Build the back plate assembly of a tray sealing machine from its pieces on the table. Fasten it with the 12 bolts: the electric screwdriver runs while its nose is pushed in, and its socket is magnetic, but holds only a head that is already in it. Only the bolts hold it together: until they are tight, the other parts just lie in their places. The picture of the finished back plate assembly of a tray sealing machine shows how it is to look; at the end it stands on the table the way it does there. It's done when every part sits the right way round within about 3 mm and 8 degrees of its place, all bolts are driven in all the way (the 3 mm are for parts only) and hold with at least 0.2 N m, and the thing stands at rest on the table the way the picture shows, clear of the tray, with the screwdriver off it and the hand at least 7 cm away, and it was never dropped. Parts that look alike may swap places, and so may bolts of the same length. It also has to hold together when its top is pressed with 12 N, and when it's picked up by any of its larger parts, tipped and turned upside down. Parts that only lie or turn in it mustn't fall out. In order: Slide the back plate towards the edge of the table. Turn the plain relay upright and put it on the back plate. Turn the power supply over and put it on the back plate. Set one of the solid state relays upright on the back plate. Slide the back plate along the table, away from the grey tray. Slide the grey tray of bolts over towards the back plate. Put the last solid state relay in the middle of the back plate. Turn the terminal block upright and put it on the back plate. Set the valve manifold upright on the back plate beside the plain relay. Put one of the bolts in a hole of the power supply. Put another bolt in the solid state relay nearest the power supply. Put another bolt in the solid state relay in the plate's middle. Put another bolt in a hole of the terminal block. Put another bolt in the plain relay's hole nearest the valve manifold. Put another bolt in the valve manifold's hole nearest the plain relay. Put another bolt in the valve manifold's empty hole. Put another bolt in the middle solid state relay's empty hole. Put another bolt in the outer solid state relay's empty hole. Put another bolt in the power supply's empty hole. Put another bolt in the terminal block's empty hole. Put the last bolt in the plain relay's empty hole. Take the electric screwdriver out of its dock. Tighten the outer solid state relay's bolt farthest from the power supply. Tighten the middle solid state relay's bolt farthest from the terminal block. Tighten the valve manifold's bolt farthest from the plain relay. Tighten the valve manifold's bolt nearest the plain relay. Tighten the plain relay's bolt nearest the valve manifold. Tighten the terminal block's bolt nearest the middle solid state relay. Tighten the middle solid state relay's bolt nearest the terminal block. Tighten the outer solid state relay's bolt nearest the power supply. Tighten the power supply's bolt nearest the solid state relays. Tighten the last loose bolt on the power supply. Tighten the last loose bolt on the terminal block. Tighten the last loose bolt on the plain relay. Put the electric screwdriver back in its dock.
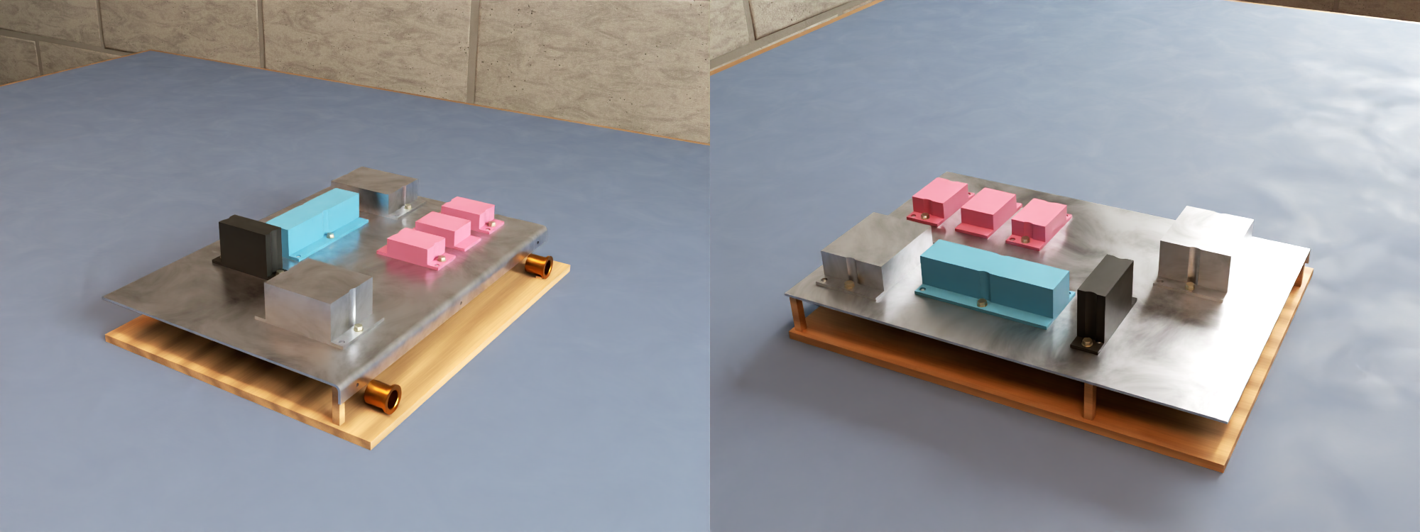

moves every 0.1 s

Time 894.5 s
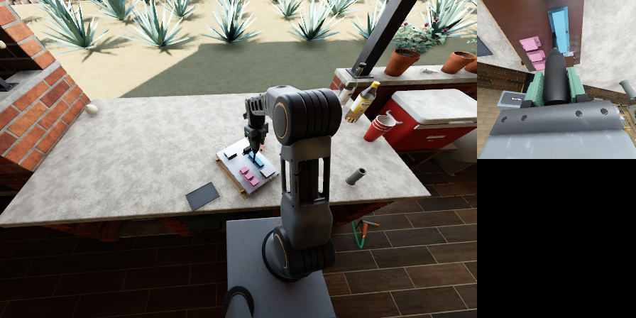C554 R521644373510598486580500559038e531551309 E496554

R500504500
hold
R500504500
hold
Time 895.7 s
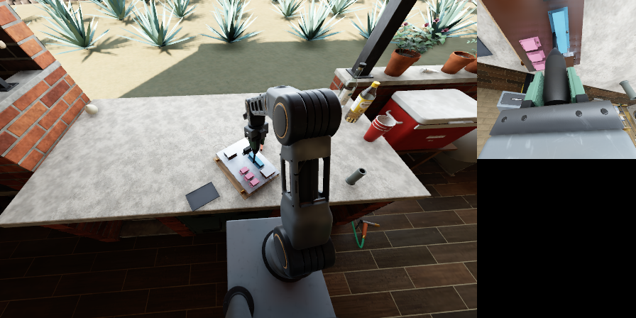C554 R521645373510598486580500559038e531551309 E496554

R500505500
hold
hold
hold
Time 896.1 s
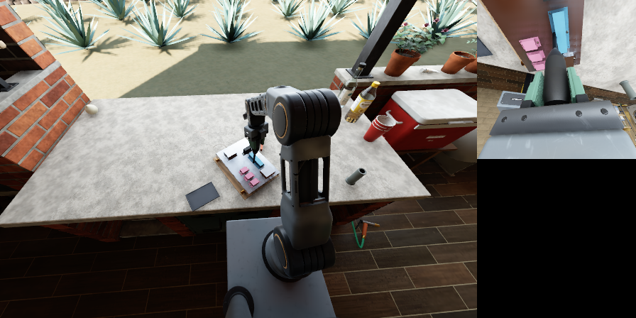C554 R521645373510598486580500559038e531552309 E496554

hold
hold
hold
hold
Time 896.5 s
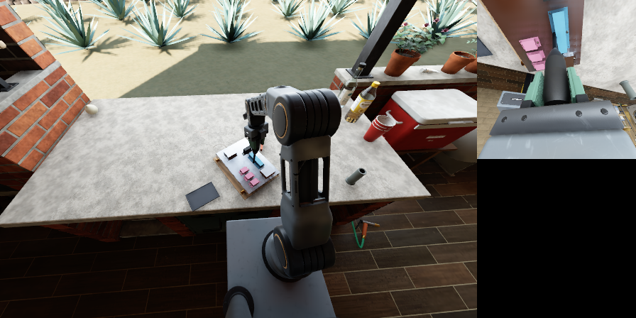C554 R521645373510598486580500559038e531552309 E496554

hold
hold
hold
hold
